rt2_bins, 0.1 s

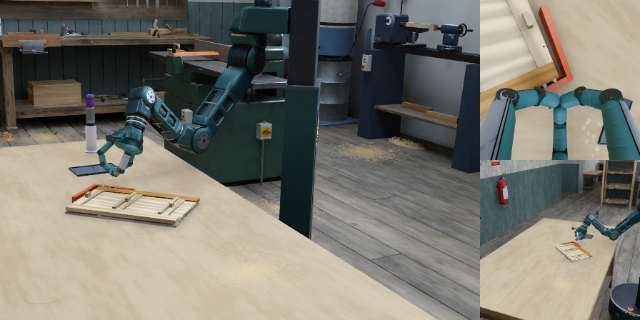R 410 455 56, 48 8 -87, 51 -84 21, 2, tips 0 -9 135, 7 4 135, -8 5 134. Base. Camera -239 2198 593, 14 -96 -26, -99 -16 3

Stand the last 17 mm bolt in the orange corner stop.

0 119 128 128 130 138 121 255 128 128 128 128 128 128 128 128 128 128 128 128
